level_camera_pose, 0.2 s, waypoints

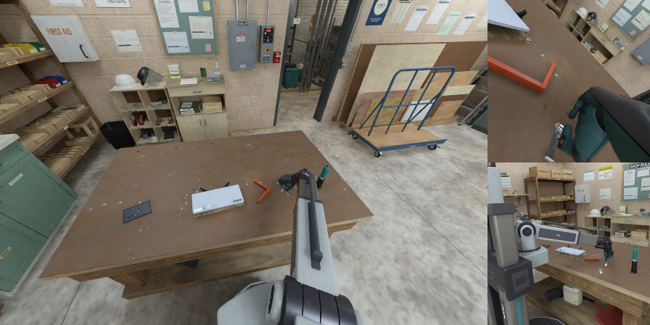R 262 843 685, 0 100 0, -53 0 85, 0, tips 17 34 104, 18 61 104, 6 36 86, -9 32 78, -18 32 71. Base. Camera 872, 0 67 74, 100 0 0
R565711421500600500447500585000t500500500i500500500m500500500r500500500l500500500 B500500500

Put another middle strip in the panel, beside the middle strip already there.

R566712421m500500499
